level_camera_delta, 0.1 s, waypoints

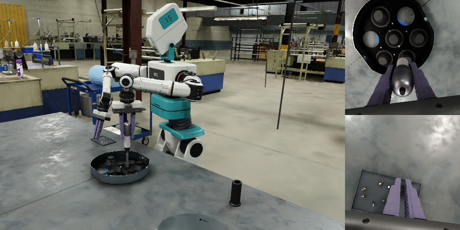R -466 618 1667, -21 94 -27, -78 0 63, 9. L -199 448 1225, -1 100 -1, 95 1 32, 36. Base. Camera 1409, 1 27 96, 100 -3 0

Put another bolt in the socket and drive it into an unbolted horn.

R500504500500500500501 L499510503501500501465 B500500500
